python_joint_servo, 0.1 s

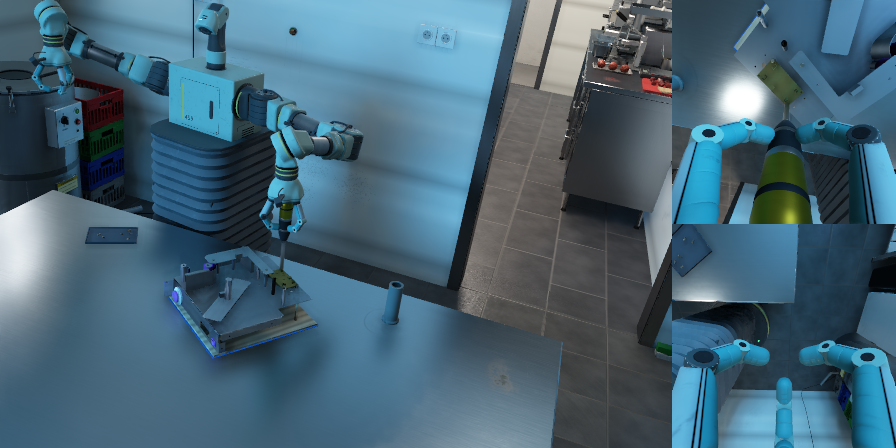R joints 123 68 -89 114 -126 150 -81, 354 -372 348, 0 1 -100, -34 -94 0, 36, tips 0 -26 133, 23 13 133, -22 13 133. L joints 88 79 -75 91 -140 129 -75, 413 554 205, 1 6 -100, 77 -64 -3, 29, tips 0 22 132, 18 -10 132, -21 -12 132. Torso joints 309. Base. Camera 1734 1353 1025, -80 -39 -46, -49 86 11
right.servo_j([2.151, 1.195, -1.557, 1.983, -2.201, 2.616, -1.415])
right.gripper.move(0.036)
right.move_thumb(0.000, -0.026, 0.133)
right.move_index(0.023, 0.013, 0.133)
right.move_middle(-0.022, 0.013, 0.133)
left.servo_j([1.529, 1.376, -1.306, 1.582, -2.448, 2.259, -1.315])
left.gripper.move(0.029)
left.move_thumb(0.000, 0.022, 0.132)
left.move_index(0.018, -0.010, 0.132)
left.move_middle(-0.021, -0.012, 0.132)
torso.move(0.309)
base.move(0.000, 0.000, 0.000)

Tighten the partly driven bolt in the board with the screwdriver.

right.servo_j([2.151, 1.188, -1.556, 1.980, -2.200, 2.617, -1.412])
right.move_index(0.023, 0.014, 0.133)
left.servo_j([1.491, 1.378, -1.312, 1.580, -2.431, 2.215, -1.291])
left.gripper.move(0.014)
left.move_thumb(0.000, 0.006, 0.122)
left.move_index(-0.004, 0.002, 0.114)
left.move_middle(0.002, 0.001, 0.114)
